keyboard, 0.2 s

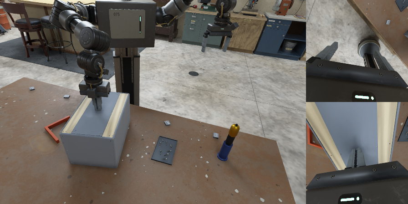R -212 477 605, 0 100 0, 100 0 -7, 4. L 331 296 895, 0 100 0, -98 0 -20, 110. Base. Camera 678, 3 58 81, 100 -5 0

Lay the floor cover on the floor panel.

R> f1 w2 z2
